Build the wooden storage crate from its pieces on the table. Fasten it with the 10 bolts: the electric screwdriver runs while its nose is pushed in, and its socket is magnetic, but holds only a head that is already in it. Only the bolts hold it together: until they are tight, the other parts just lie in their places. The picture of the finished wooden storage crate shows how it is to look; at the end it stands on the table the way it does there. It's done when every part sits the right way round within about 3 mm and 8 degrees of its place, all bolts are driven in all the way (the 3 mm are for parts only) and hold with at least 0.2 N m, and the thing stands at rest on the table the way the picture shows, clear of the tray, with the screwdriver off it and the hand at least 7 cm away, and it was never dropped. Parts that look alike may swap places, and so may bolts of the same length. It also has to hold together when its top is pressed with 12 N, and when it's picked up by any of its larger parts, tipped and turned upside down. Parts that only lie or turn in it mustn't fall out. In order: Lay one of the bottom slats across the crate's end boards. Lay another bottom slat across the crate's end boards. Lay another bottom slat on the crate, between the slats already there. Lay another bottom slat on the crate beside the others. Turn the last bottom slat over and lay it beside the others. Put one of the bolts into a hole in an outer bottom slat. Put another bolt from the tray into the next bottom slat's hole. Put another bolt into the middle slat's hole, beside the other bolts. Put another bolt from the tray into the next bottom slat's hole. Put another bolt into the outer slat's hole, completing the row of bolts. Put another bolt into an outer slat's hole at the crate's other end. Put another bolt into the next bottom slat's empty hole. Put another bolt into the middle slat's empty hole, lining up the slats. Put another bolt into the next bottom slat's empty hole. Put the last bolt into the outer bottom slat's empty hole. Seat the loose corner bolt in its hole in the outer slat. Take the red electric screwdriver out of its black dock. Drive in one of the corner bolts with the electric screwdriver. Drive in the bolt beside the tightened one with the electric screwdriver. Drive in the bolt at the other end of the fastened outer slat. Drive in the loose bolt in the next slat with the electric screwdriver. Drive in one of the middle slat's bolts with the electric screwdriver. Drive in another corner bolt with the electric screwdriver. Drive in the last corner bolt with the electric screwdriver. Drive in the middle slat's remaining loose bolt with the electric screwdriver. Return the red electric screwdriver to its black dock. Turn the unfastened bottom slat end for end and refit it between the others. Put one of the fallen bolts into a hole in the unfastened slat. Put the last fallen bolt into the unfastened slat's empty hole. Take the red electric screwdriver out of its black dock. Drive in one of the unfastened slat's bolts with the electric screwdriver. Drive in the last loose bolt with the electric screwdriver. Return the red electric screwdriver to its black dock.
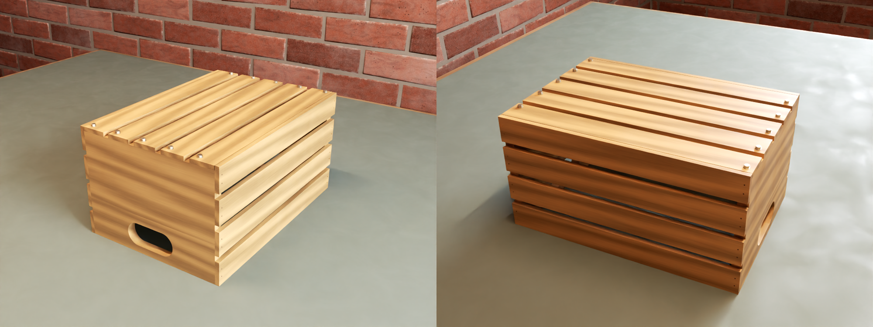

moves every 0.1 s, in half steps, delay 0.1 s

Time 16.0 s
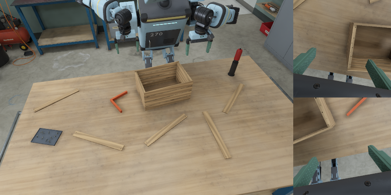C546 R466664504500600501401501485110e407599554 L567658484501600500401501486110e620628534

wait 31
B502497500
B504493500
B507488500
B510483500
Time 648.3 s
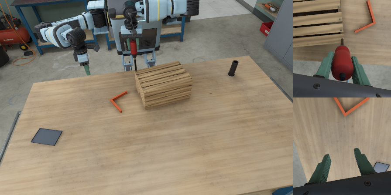C546 R410669468500600501530501405052e349630512 L476651490501600500400501503037e553600503

L498508504
L500506502
L500506500
L500506500
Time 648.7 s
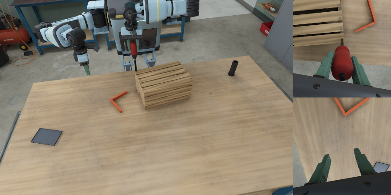C546 R410669468500600501530501405052e349630512 L476653491501600500400501502037e553600503

L500506500
L500508500
hold
hold
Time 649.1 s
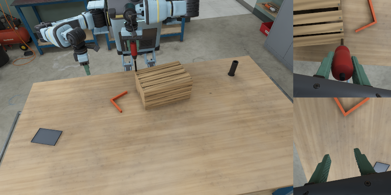C546 R410669468500600501530501405052e349630512 L476654491501600500400501502037e553601503

hold
hold
hold
L500506498
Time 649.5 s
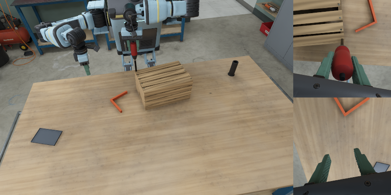C546 R410669468500600501530501405052e349630512 L476654491501600500400501502037e553601503

hold
hold
L500506500
hold
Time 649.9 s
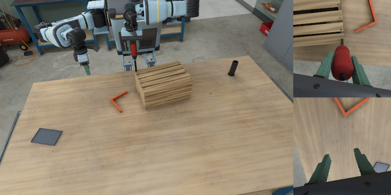C546 R410669468500600501530501405052e349630512 L476654491501600500400501502037e553601503

hold
hold
hold
hold
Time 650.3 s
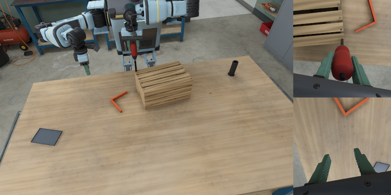C546 R410669468500600501530501405052e349630512 L476654491501600500400501502037e553601503

hold
hold
L500506498
hold
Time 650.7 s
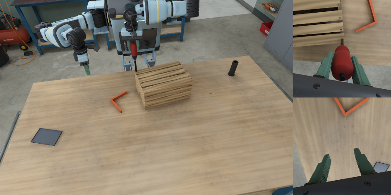C546 R410669468500600501530501405052e349630512 L476654491501600500400501502037e553601503

hold
hold
L500506500
hold
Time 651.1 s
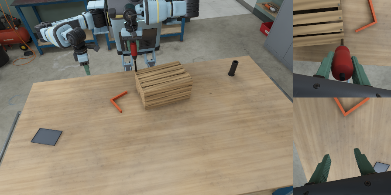C546 R410669468500600501530501405052e349630512 L476654491501600500400501502037e553601503

hold
hold
L500506498
hold
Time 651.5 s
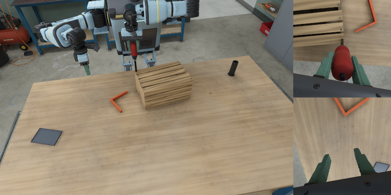C546 R410669468500600501530501405052e349630512 L476654491501600500400501502037e553601503

L500506500
L500506500
hold
hold
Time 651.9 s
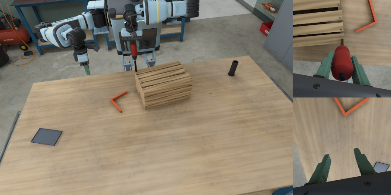C546 R410669468500600501530501405052e349630512 L476654491501600500400501502037e553601503

hold
L500508498
hold
hold
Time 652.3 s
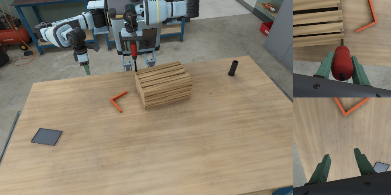C546 R410669468500600501530501405052e349630512 L476655491501600500400501502037e553602502

hold
hold
hold
hold
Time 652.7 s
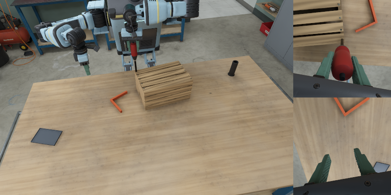C546 R410669468500600501530501405052e349630512 L476655491501600500400501502037e553602502

L500506500
hold
hold
hold
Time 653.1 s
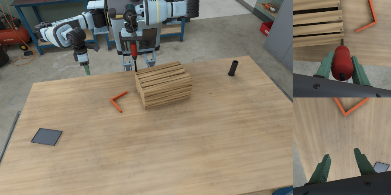C546 R410669468500600501530501405052e349630512 L476655491501600500400501502037e553602502

hold
L500508500
hold
hold
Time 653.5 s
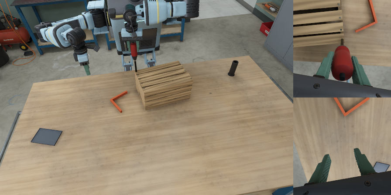C546 R410669468500600501530501405052e349630512 L476655491501600500400501502037e553602502

hold
hold
hold
hold
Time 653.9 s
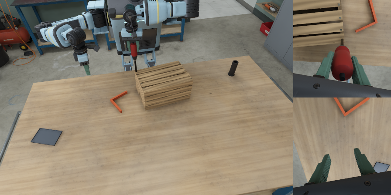C546 R410669468500600501530501405052e349630512 L476655491501600500400501502037e553602502

hold
hold
L500508498
hold
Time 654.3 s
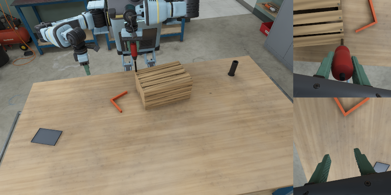C546 R410669468500600501530501405052e349630512 L476655491501600500400501502037e553602502

L500506500
hold
hold
hold
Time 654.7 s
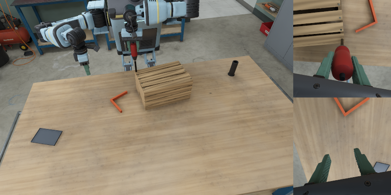C546 R410669468500600501530501405052e349630512 L476655491501600500400501502037e553602502

hold
hold
hold
hold
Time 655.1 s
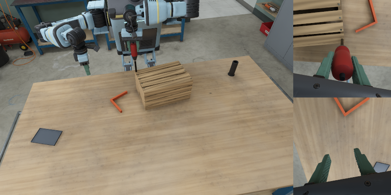C546 R410669468500600501530501405052e349630512 L476655491501600500400501502037e553602502

hold
hold
hold
hold
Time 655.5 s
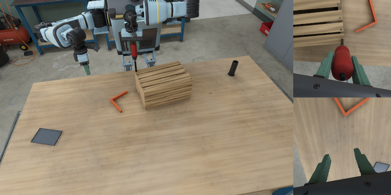C546 R410669468500600501530501405052e349630512 L476655491501600500400501502037e553602502

hold
hold
hold
hold
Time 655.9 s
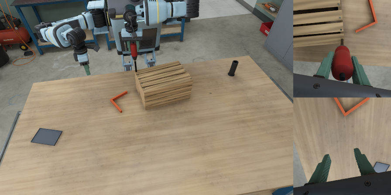C546 R410669468500600501530501405052e349630512 L476655491501600500400501502037e553602502

hold
hold
hold
hold
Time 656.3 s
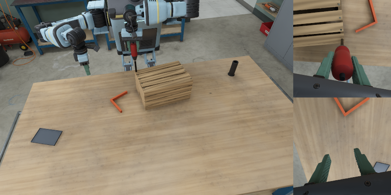C546 R410669468500600501530501405052e349630512 L476655491501600500400501502037e553602502

hold
hold
hold
hold
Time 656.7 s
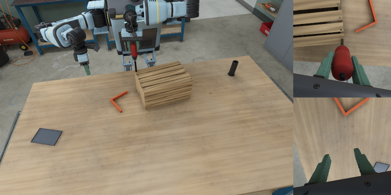C546 R410669468500600501530501405052e349630512 L476655491501600500400501502037e553602502

hold
hold
hold
hold
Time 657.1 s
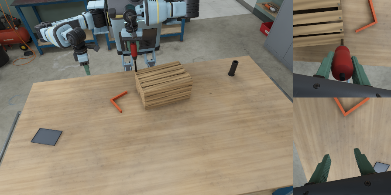C546 R410669468500600501530501405052e349630512 L476655491501600500400501502037e553602502

L500496498
L500480498
L501462492
L504446481
